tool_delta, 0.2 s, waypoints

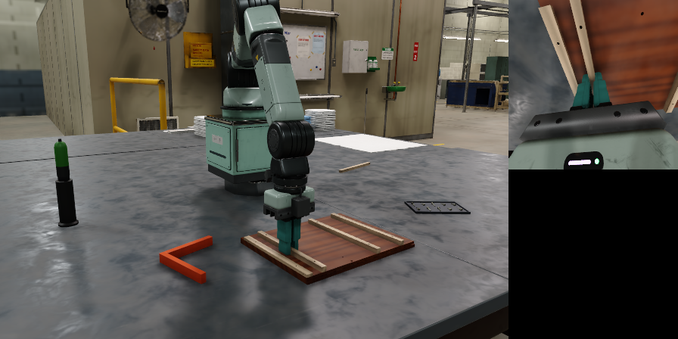R 71 347 801, 0 100 1, 83 -1 55, 9. Camera 371, 0 22 97, 100 0 0

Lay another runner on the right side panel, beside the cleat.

R500500500500500500510
